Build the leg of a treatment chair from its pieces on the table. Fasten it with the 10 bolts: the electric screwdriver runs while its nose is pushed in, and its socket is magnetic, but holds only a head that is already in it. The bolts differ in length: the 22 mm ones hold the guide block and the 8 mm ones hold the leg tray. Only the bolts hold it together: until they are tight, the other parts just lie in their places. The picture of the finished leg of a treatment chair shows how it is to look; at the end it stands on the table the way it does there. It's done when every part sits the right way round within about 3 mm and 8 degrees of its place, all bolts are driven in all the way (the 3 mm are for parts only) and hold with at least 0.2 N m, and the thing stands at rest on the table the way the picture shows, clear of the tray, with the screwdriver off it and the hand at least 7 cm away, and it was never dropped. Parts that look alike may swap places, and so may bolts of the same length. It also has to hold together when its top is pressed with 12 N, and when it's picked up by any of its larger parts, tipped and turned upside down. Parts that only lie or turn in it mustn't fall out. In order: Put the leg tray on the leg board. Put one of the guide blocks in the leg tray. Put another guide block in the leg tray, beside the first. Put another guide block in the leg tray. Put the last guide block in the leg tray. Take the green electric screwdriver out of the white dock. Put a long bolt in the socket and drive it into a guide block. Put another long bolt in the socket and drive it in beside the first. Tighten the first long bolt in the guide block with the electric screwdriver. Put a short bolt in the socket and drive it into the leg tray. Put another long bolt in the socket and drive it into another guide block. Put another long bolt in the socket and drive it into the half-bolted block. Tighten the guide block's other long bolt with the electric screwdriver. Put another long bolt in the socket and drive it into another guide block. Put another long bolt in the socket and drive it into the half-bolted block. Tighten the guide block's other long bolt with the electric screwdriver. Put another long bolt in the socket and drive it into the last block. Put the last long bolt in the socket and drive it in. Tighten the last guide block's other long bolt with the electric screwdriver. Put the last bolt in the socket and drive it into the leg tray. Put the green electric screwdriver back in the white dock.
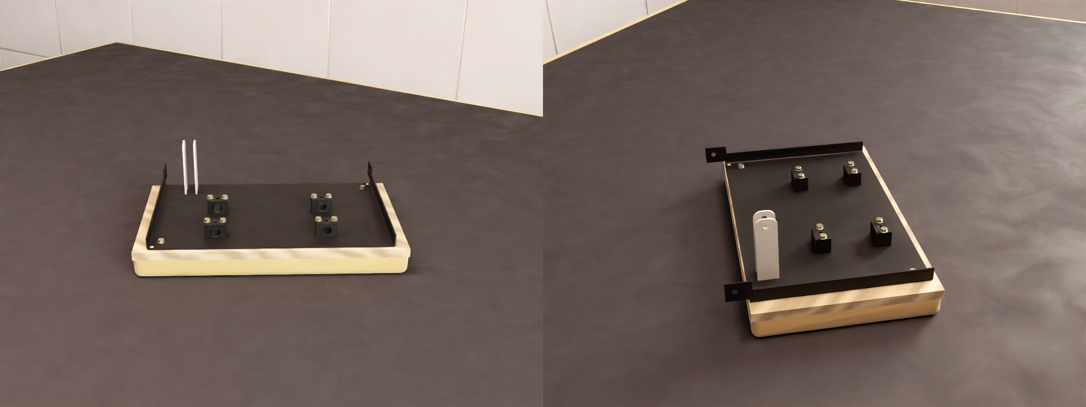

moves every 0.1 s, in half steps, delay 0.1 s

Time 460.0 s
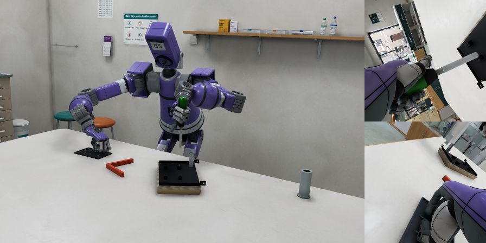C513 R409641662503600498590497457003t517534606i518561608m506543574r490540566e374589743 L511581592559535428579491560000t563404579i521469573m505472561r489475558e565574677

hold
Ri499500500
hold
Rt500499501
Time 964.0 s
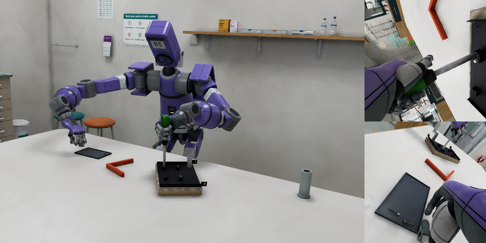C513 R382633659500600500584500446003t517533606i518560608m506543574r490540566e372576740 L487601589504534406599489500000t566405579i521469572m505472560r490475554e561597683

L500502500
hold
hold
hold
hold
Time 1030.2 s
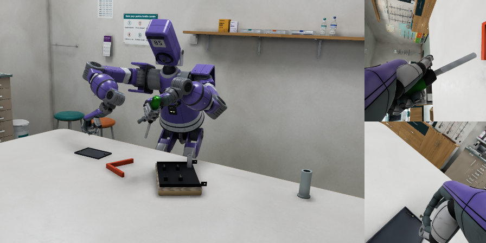C513 R396616665496600491401497517000t518541605i519554607m507544568r490542560e384549725 L471584586497574433598515512000t566405579i521469572m505472560r490475554e538579672

R527442459481450483500 L431514524544490529500
R529456455483448481500 L431522526541490527500
R530462450482446479500 L424522531540490530500
R530474450482444477500 L423532537540490530500
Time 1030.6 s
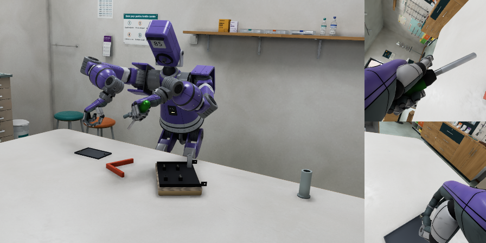C513 R403606655514597480403510480000t518541605i519554607m507544568r490542560e380545732 L456589592484589458592529525000t566405579i521469572m505472560r490475554e527579671

R530482450484446476500e479510522 L424536541538490530500
R532488448488448476500i500499500 L428542545533492529500
R533490446490450475500 L431546548529494526500
R530500452494458479500 L445548544521494517500
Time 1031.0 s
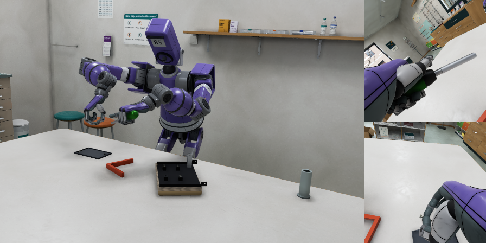C513 R410602645537591482419521445000t518541605i519554607m507544568r490542560e377548734 L441598602468592479584538539000t566405579i521469572m505472560r490475554e521586674

R527500457495468483500 L455536536514496512500
R521500470496480489500 L471526523
R513500482497490494500 L484514513
R507502493 L495506505
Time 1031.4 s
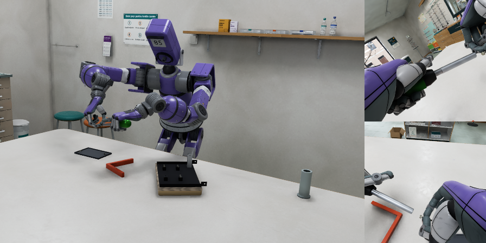C513 R415602638547587486432526432000t518541605i519554607m507544568r490542560e378551732 L434603608463592484581540543000t566405579i521469572m505472560r490475554e519591676

R504502497500500498500
hold
hold
hold
hold
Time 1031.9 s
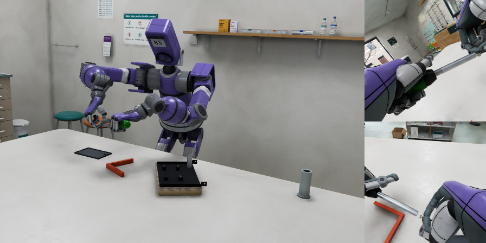C513 R415602638547587486432526432000t518541605i519554607m507544568r490542560e379551731 L434604608463592484581540543000t566405579i521469572m505472560r490475554e519592676

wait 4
Rt501502499
hold
hold
hold
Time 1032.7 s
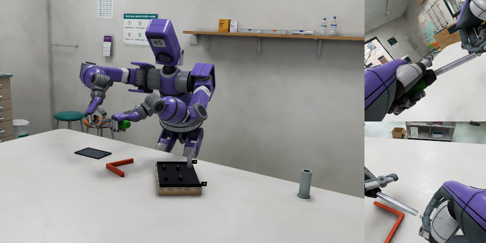C513 R415602638547587486432526432000t518541605i519554608m507544568r490542560e379551731 L434604608463592484581540543000t566405579i521469572m505472560r490475554e519592676

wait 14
Rt500501499
hold
hold
hold
hold
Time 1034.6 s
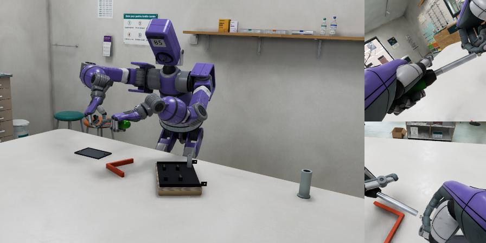C513 R415602638547587486432526432000t518541605i519554608m507544568r490542560e379551731 L434604608463592484581540543000t566405579i521469572m505472560r490475554e519592676

hold
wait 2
Rt500502499i500498499m500500501
R502498500500504498500t501506497i501494497
R504496497497510494500t501511494i502490494m500501499r500500499
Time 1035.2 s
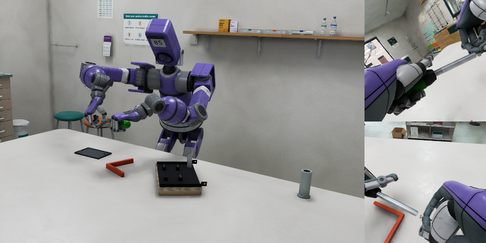C513 R415602638548587486431527432000t518541605i519554607m507543568r490542560e379551731 L434604608463592484581540543000t566405579i521469572m505472560r490475554e519592676

R505494495497510494500t502514492i503488492m500500497r500500498
R505492493497508496500t502514491r500501497
R505492493500504498500i502487492m500500497
R507494493500502498500r500501498
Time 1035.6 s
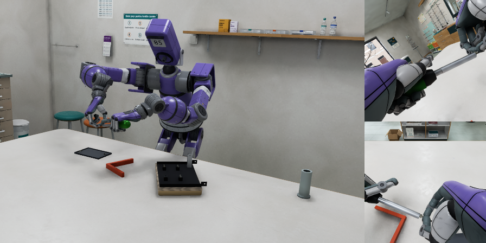C513 R416601637549585482428527436000t517541606i519554607m507544566r490542558e379551731 L434604608463592484581540543000t566405579i521469572m505472560r490475554e519592676

R509496492m500501498
R513496492t503514491
R513496492 L497500505
R515496491r500500499
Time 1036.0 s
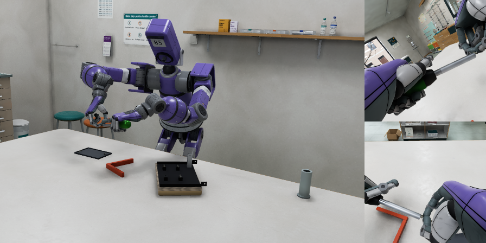C513 R418600635550585481428528437000t516541606i519554608m507545563r490543556e380551730 L434604607463592484581540543000t566405579i521469572m505472560r489475554e519591676

R514496489
R514494489
hold
R509494494
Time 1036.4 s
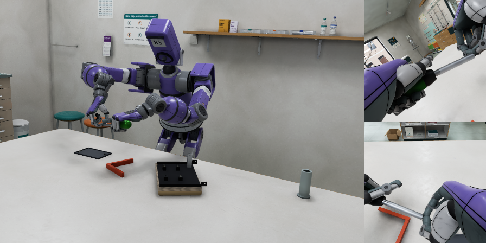C513 R419600634550585481428528437000t517542606i519554608m507545563r490543556e381551728 L435604607463592485581540543000t566405579i521469572m505472560r489475554e519591676

R504496497e504492497
R500498500 Le502506498
R497500505e497496505
R495504507
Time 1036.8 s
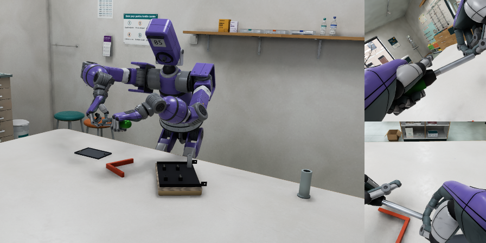C513 R418601635549585482428528437000t517542606i519554608m507545563r490543555e380551729 L434604607463592485581540543000t566405579i521469572m505472560r489475554e520592676

hold
hold
R502500500
hold
R502498500
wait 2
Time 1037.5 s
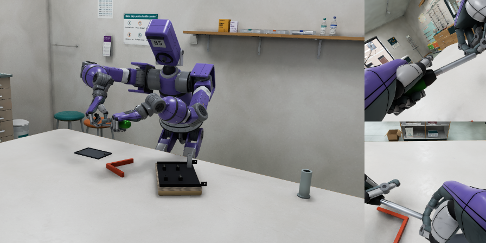C513 R418600635550585481428528436000t518542606i519554608m507545563r490543555e380550730 L434604608463592484581540543000t566405579i521469572m505472560r489475554e519592676

hold
R502500500t502508495i501492495
Rt500501500i500499500
Rt500499500i500501500
Rt500498500i500502500
Rt500497500i500503500
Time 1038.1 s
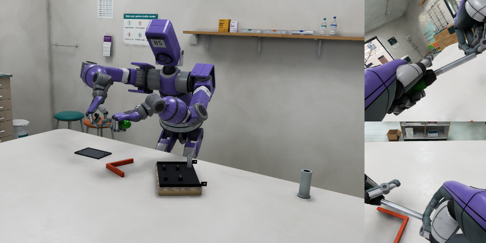C513 R418600635550585481428528436000t517541606i519554608m507545563r490543555e380550730 L434604608463592484581540543000t566405579i521469572m505472560r489475554e519592676

Rt500496500i500503500
Rt501491501i500508500m500499504r500499503
Ri499507499m500499507r500497506
Rt500495500i499504499m499499507r500497507
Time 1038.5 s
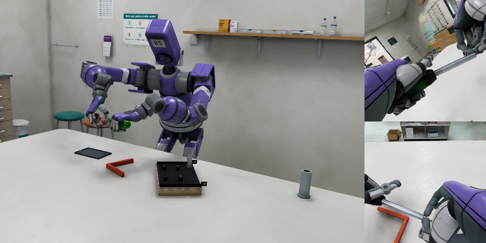C513 R418600635550585481428528436003t518534606i519561608m507544566r490542557e380550730 L434604608463592484581540543000t566405579i521469572m505472560r489475554e519592676

Rt500499500m499500506r500499506
R498500502i500499501r500500504
R497500505r500500503
R493496505i500499500m500500502
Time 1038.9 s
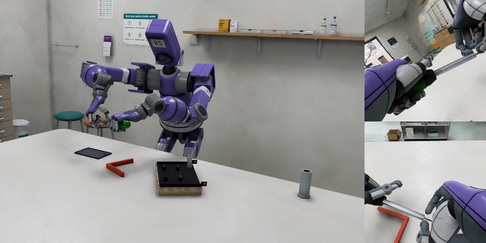C513 R418600636550585481428528436006t518532607i518563608m506543573r490540565e380550730 L434604608463592484581540543000t566405579i521469572m505472560r489475554e519592676

R491490506
R489486506
R491488506
R494490503
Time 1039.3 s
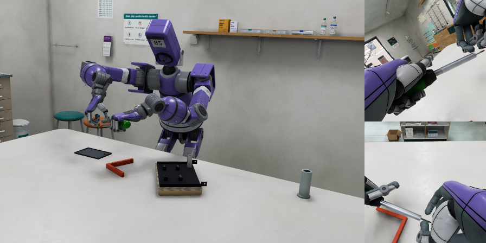C513 R416599637550585481428528436006t518532607i518562608m506543574r490540566e379550732 L434604608463592484581540543000t566405579i521469572m505472560r489475554e519592676

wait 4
R500500500
hold
hold
hold
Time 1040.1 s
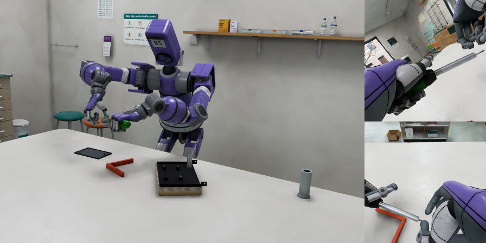C513 R415598637550585481428528436006t518532607i518562608m506543574r490540566e379549732 L434604608463592484581540543000t566405579i521469572m505472560r489475554e519592676

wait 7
R496500503500500502500 L502496498
R491500506501496504500 L505494495
R478502516502490510500t500505500i501495500 L512482490
R463506531503482520500 L521464482495498497500
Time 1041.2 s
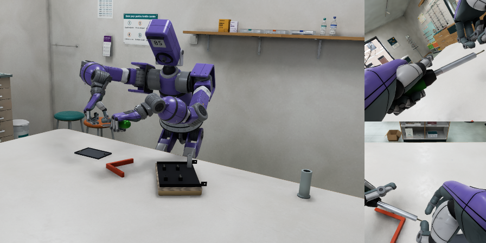C513 R414598638548586483429527435006t518532607i518562608m506543574r490540566e378549733 L434603607463592484581540543000t566405579i521469572m505472560r489475554e520591676

R447516546505474530500i501495500 L532444474490498491500
R431526560506470534500i500495500e466498552 L545430468483496485500
R426536565504468536500i500495500 L560426461478494479500
R427542561500468535500t500501500i500495500 L572432455473492474500
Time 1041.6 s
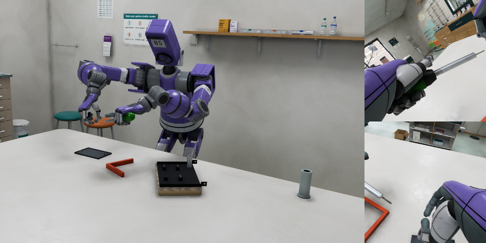C513 R402602648532594493437515423000t518537607i519555608m506543574r490540566e372549743 L442592601470592475583538541000t566405579i521469572m505472560r490475554e523582673

R431552558499470533500t500503500 L578440448471492471500
R432560554499472531500t500504500 L584446443470490469500
R439566549497474529500t500504500e477524555 L580456446470490469500
R447578544496476525500t500500499 L580464448470490467500
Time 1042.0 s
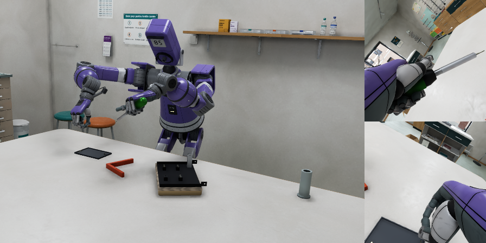C513 R387613660510599497453502412000t518539607i519552608m506543574r490540566e366555755 L459581589491589455587529539000t566405579i521469572m505472560r490475554e528574670

R461578535497482519500t500502498i501496498m500500499r500500499 L571476453472492468500
R472578527498488513500t501505496i502493496m500500497r500500497 L567484454472492468500
R483562517497494507500t501507497m500500497 L562496457472492468500
R490542510t501506497m500500497r500500497 L562502457472490468500
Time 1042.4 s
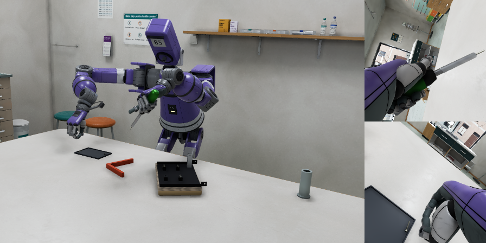C513 R379629667499600495464495407000t518540606i521550608m506543572r490540564e364561761 L474576579513577438590517540000t566405579i521469572m505472560r490475554e532571670

R497520505m500500497r500500497 L558512458474490468500
R500506500m500500497r500500497 L552518461476492468500
R500502500m500500497r500500497 L549524463476492468500
Rm500500497r500501497 L547532466476492468500
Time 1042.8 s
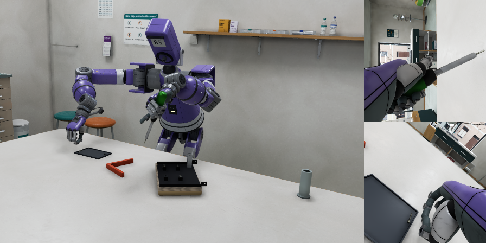C513 R378633667498600495464494407000t518540606i522550608m506543568r490540560e364562761 L486578569533559427590504543000t566405579i521469572m505472560r490475554e534572670

Rm500500497 L539542469479492469500
Rm500500497r500501498 L535552470479492471500
Rm500501498r500501498 L526552475484494476500
Rm500501498r500501499 L520552484489498484500
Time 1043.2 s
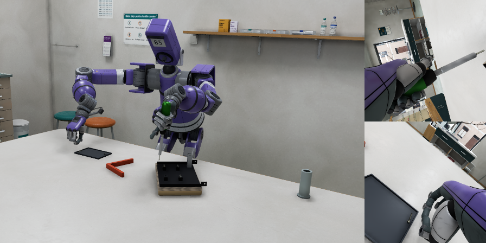C513 R378633667498600495464494407000t518540606i522550608m506543564r490541557e364562761 L495586562548539421587493549000t566405579i521469572m505472560r490475554e534577671

Rm500501499r500501499 L513542492495498493500
Rm500501499r500502499 L507530495
L502514498500500500500
L500506500
